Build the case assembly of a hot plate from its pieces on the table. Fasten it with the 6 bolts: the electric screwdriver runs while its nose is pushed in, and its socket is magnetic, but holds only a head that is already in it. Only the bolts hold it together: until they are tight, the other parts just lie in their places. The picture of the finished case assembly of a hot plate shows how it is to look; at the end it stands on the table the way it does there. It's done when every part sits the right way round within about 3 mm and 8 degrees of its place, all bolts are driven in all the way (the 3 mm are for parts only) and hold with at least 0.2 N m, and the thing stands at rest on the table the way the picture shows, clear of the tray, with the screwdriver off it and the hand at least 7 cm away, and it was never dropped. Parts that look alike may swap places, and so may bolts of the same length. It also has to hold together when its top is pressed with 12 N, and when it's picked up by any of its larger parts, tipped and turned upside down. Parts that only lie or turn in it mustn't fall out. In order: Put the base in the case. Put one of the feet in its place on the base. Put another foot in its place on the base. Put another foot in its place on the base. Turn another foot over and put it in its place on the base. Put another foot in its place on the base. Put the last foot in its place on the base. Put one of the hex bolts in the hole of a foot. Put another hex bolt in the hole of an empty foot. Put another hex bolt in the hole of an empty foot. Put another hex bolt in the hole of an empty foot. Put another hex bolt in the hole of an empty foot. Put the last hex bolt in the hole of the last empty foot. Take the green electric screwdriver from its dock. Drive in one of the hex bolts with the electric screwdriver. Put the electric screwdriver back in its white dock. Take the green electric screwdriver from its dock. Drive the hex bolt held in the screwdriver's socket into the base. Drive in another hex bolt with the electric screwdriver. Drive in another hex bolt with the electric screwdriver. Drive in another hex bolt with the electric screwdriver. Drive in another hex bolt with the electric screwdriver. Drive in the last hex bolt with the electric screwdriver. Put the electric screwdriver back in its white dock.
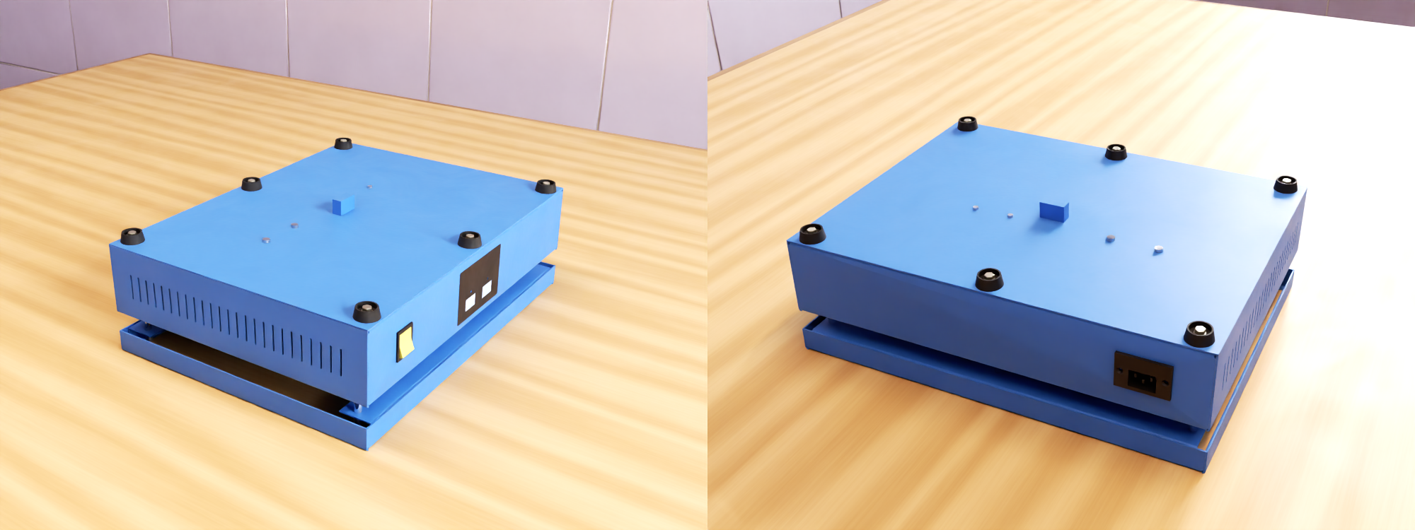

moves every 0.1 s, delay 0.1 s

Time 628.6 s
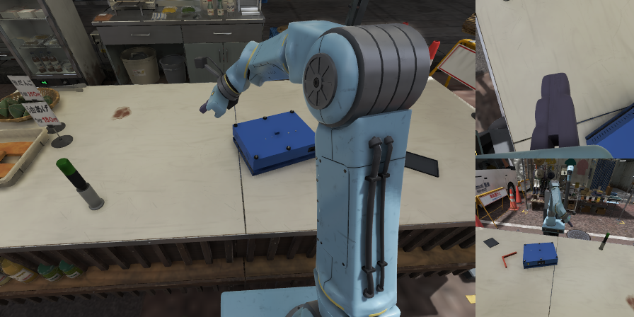C545 R484594389428569509513500599000e540529311

R547514515500498500500
R548514516
R549513515500499501500
R547513514
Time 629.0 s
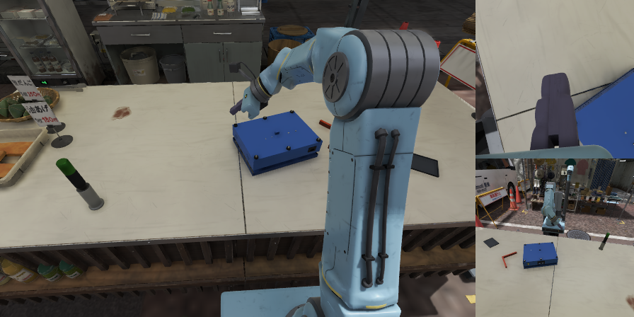C545 R505600396427568508510500599000e548532317

R547514514500499501500
R545517513
R546520514500499500500
R545522514500498500500
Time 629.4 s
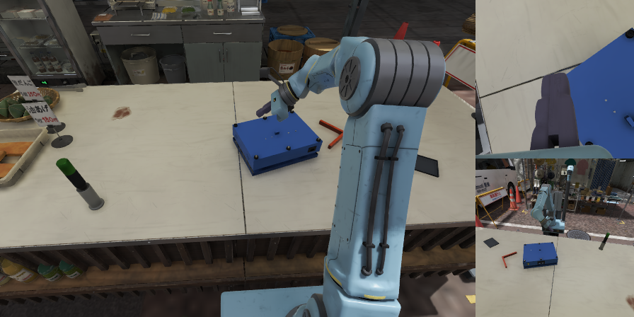C545 R526607402427568506509500600000e558538324

R543523514
R543523514500499501500
R544523515
R545522515500499501500
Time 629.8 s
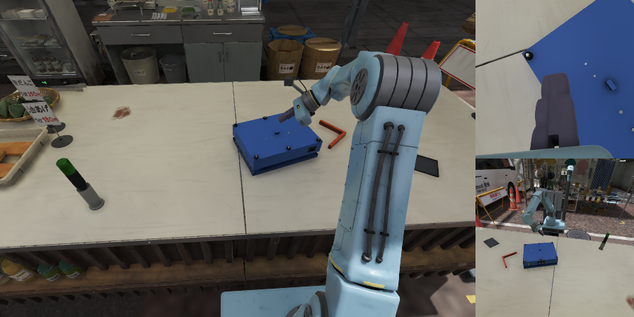C545 R545617408426567505507500600000e568548333

R545520515
R547521515500499501500
R546521514
R545521513501499500500
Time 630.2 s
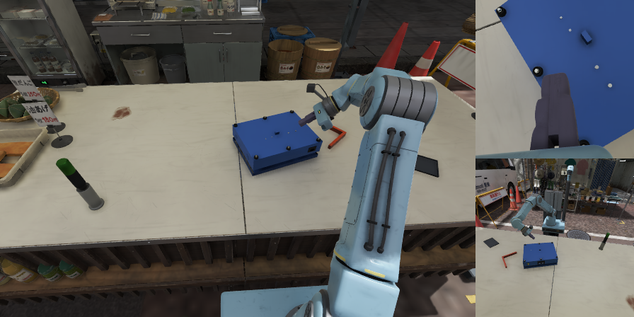C545 R565626414425566503505501600000e580561340

R545521513501499500500
R544521514500499501500
R543521514
R538521512
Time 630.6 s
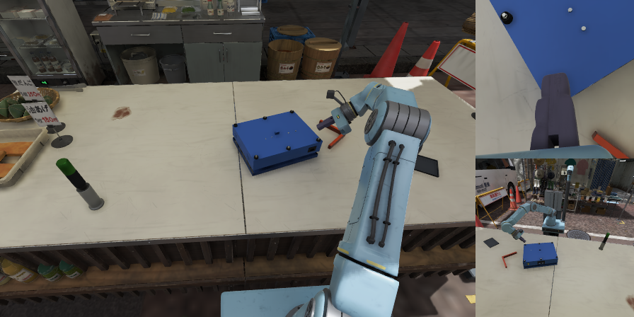C545 R584635420424565502504501600000e591580347

R533520510500499500500
R522521507
R510523503
R501522500
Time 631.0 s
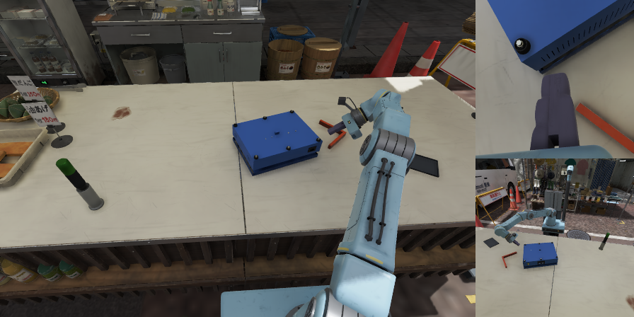C545 R594644423424565501503501600000e597599350

R496522499
R495519499
R495513498
R497507498
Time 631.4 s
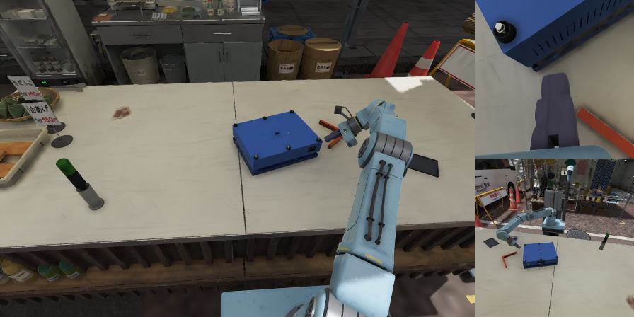C545 R592652422424565501503501600000e596600350

hold
hold
hold
R500500500
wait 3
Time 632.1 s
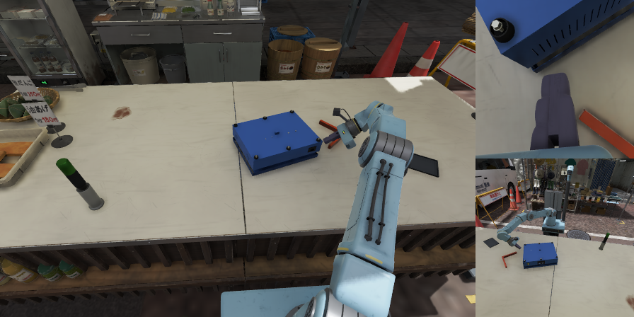C545 R592653422424565502503501600000e596599350

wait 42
R499500500
R497500500
R495500499
R492500497
R492500497
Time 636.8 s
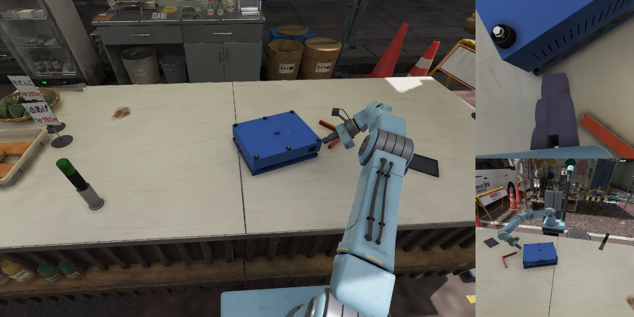C545 R590653421424565502503501600000e596596350

R494500498
hold
R499501499
hold
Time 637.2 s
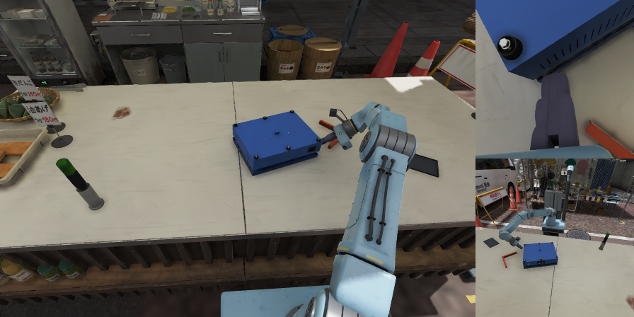C545 R588653421424565502503501600000e595594350

R500500500
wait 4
R498500499
R497500499
R496499499
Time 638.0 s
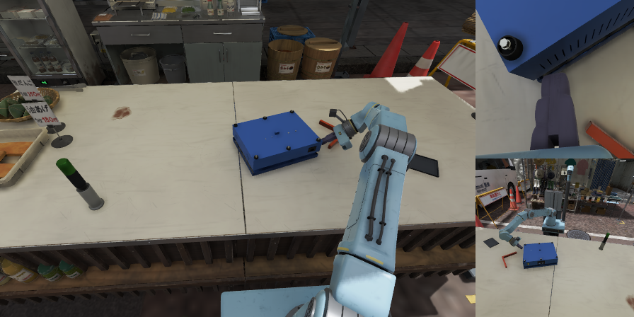C545 R588653420424565502503501600000e595593350

R496499498
R496499497
R497500496
R497500495
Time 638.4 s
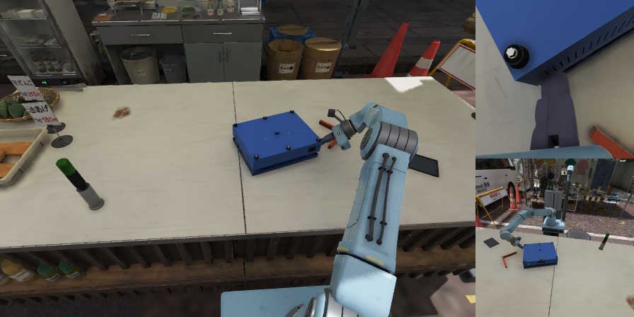C545 R586653419424565502503500600000e594590349

R496500494500500501500
R494500495
R493501496
R492501495
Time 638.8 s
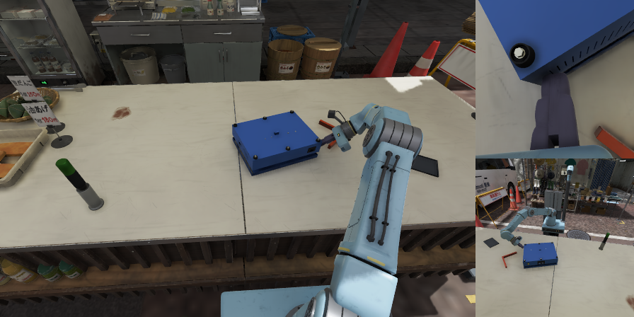C545 R586653418424565502503500600000e594587348

R491502495
R491502495
R491502495
R490501495
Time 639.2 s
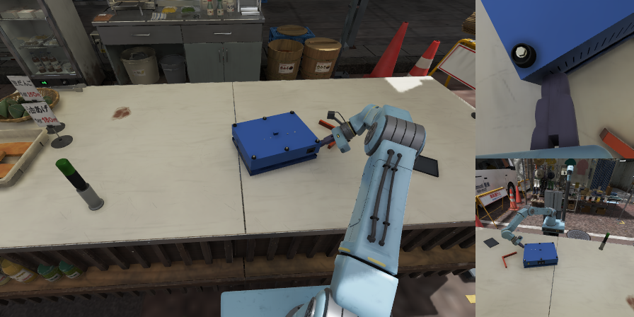C545 R585653416424565502503500600000e594585347

R490501495
R490501495
R489501495
R489501496
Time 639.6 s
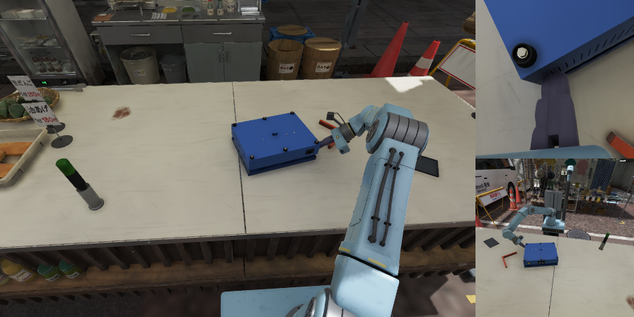C545 R584652414424565502503500600000e593582346

R489502496
R490502497
R490501497
R489501496
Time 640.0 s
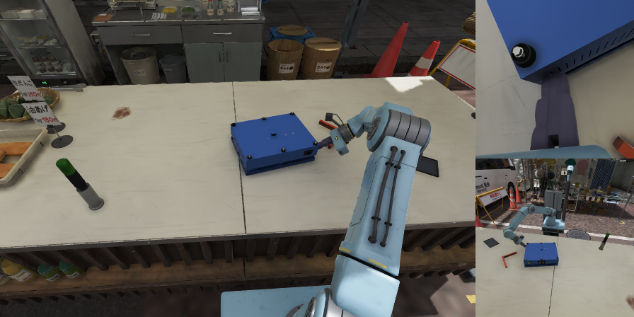C545 R582652413424565502503500600000e592580346

R488501495
R488501495
R489502496e500495498
R490502497
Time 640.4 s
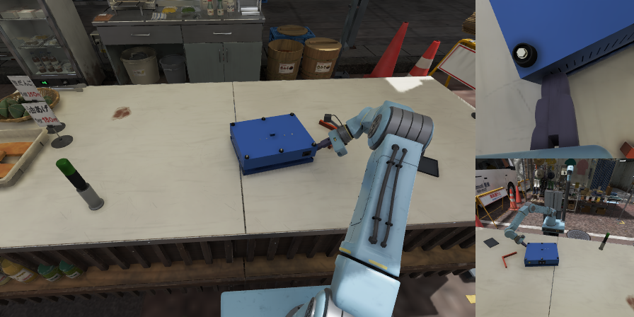C545 R580652411424565502503500600000e592578345

R491502496
R490502496
R489502496
R490502497
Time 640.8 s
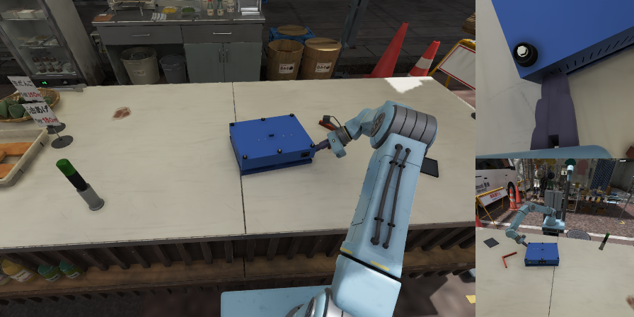C545 R579653410424565502503500600000e592577344

hold
hold
hold
hold
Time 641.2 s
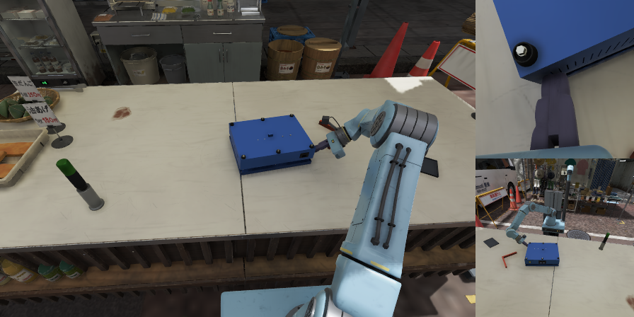C545 R578653410424565502503500600000e592576344

hold
hold
hold
hold
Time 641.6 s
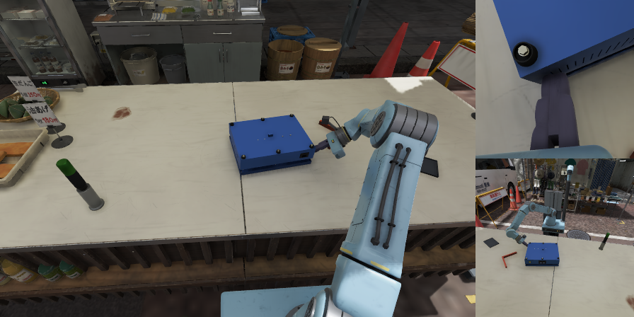C545 R578653410424565502503500600000e592576344

hold
hold
hold
hold
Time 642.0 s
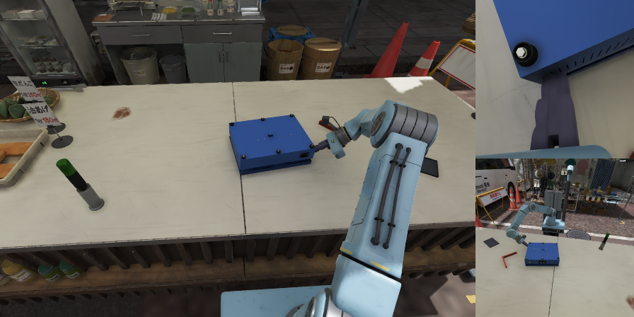C545 R578653410424565502503500600000e592576344

hold
hold
hold
hold
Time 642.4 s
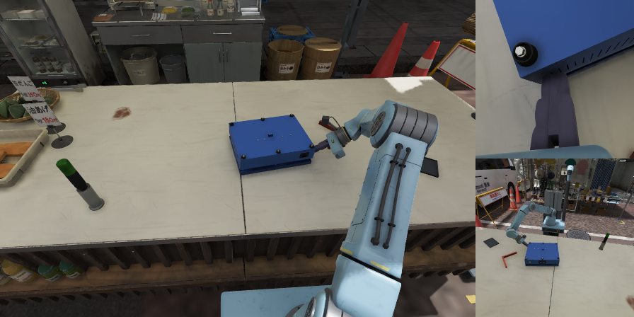C545 R578653410424565502503500600000e592576344

hold
hold
hold
hold
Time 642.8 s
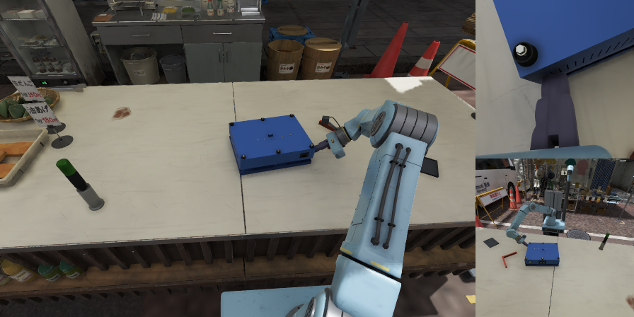C545 R578653410424565502503500600000e592576344

hold
hold
hold
hold
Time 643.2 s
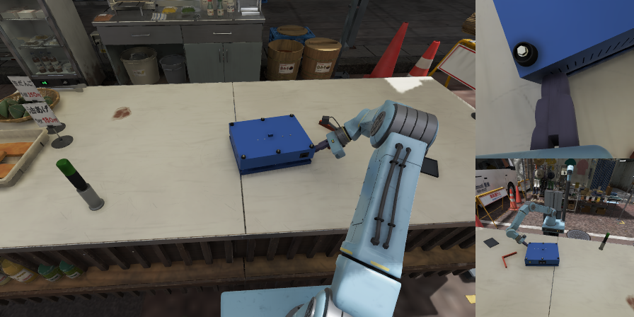C545 R578653410424565502503500600000e592576344

hold
hold
hold
hold
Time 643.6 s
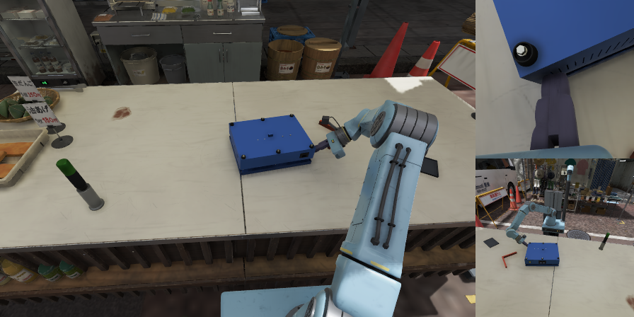C545 R578653410424565502503500600000e592576344

hold
hold
hold
hold
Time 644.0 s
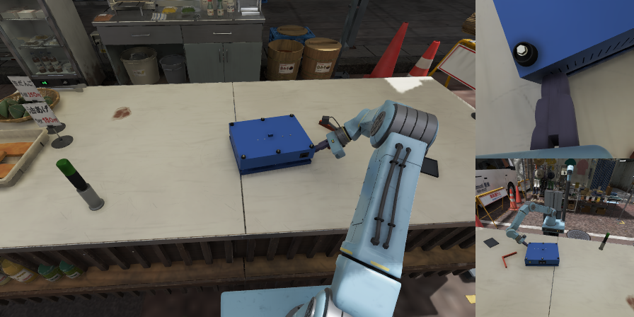C545 R578653410424565502503500600000e592576344

hold
hold
hold
hold
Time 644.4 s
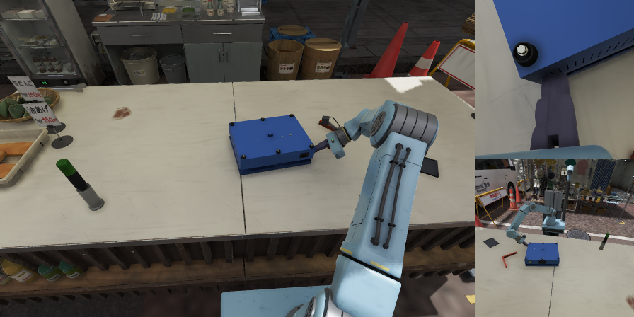C545 R578653410424565502503500600000e592576344

hold
hold
hold
hold
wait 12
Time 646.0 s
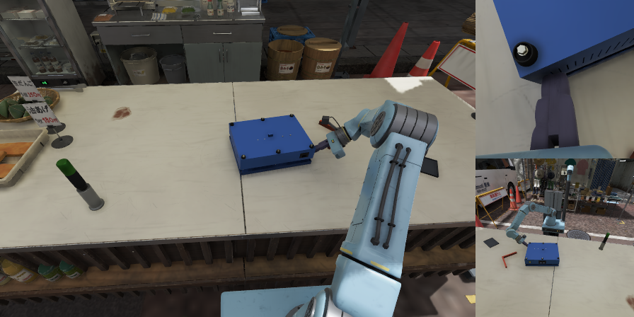C545 R578653410424565502503500600000e592576344

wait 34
R497500500500500500540
R502497501500500500540
R507490502500500501540
R510482501500500501540
